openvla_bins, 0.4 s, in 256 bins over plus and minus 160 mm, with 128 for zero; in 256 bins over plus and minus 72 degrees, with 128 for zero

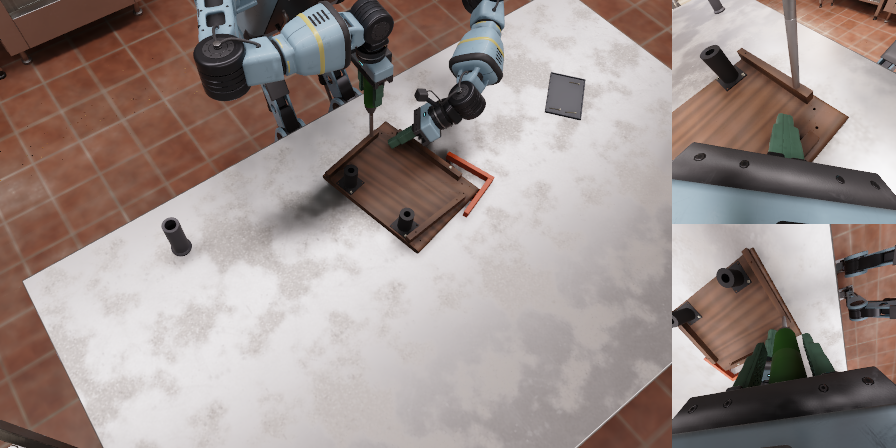R 80 -302 1319, 5 50 87, -49 -74 45, 50. L 147 -208 1451, -79 41 46, 11 -64 76, 0. Base. Camera 1961, 1 -48 -88

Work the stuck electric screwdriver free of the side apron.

127 128 128 131 163 189 116 128 128 128 128 128 128 1 128 128 128
